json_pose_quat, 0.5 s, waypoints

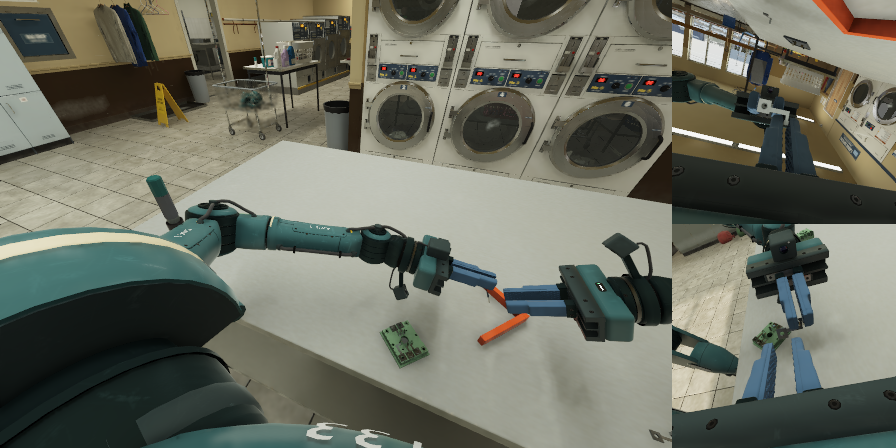R 483 -11 142, -31 84 -44, 95 30 -9, 18. L 494 35 150, 31 -95 -7, 95 31 -9, 6. Base. Head 39 38. Camera 96 55 505, 61 50 -61, 64 -77 0
{"right": {"position": [0.483, -0.011, 0.142], "rotation": [0.451, -0.519, -0.670, -0.280], "gripper": 0.018}, "left": {"position": [0.494, 0.035, 0.150], "rotation": [0.533, 0.403, 0.611, -0.424], "gripper": 0.006}, "base": [0.000, 0.000, 0.000], "head": [0.688, 0.662]}

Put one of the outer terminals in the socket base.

{"right": {"position": [0.477, 0.006, 0.128], "rotation": [0.450, -0.512, -0.674, -0.286]}, "left": {"gripper": 0.007}}
